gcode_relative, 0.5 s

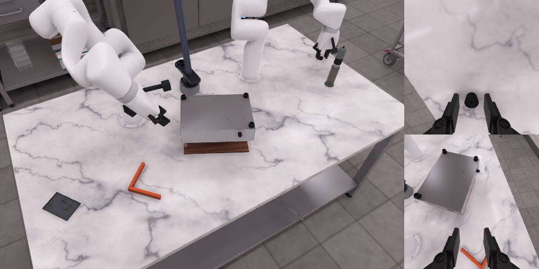R 398 -310 309, 10 56 -82, 98 -17 0, 40. L 136 768 35, 0 -1 -100, -34 -94 1, 42. Camera 1110 -552 1049, -58 33 -75, 49 87 0

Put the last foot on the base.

T2 G91 G1 X-0.6 Y0.5 Z-0.3 A0.0 B0.0 C0.0 S0.4
